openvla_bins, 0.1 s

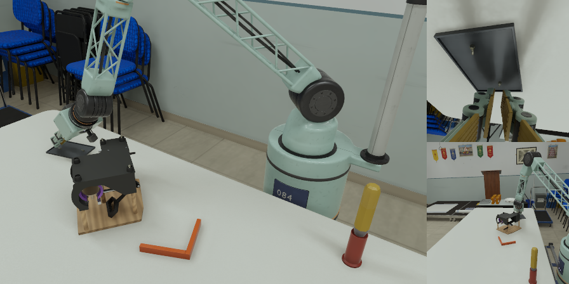R -569 -6 1320, -62 33 71, -60 39 -70, 14. Base. Camera 1461, 2 -87 -49

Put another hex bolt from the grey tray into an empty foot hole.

129 131 130 128 128 128 20 128 128 128
